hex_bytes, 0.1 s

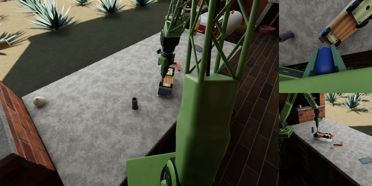R 167 537 656, 2 100 -4, 70 1 71, 32. Base. Head -8 48. Camera 739, 0 74 67, 100 0 0

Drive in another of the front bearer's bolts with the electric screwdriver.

800800800800800800FFF800800800800800
